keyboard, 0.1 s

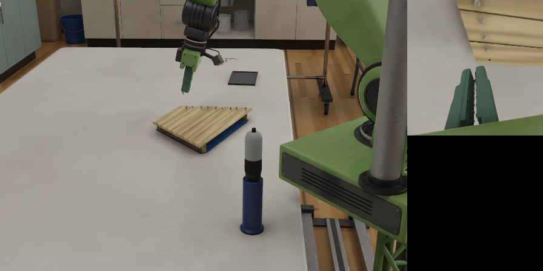R -65 547 1604, -22 98 3, -14 0 -99, 6. Base. Camera 1381, -1 39 92, 100 2 0

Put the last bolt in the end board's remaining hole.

> a2 f1 s4 j1 x6
